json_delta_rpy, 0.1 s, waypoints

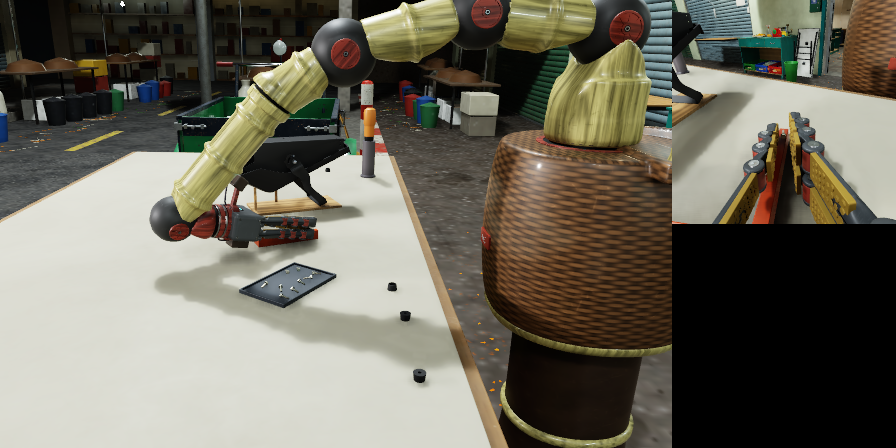R 556 -99 33, -79 -56 -22, -58 82 0, 13. Base. Camera 467 991 400, 2 -95 -31, -100 -2 1

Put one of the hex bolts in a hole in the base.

{"arm": {"position": {"x": -0.6, "y": -0.1, "z": -0.7}, "rotation": {"roll": 0.4, "pitch": -0.3, "yaw": -0.1}, "grip": 0.00}, "base": {"forward": 0.0, "left": 0.7, "turn_left": 0.0}}
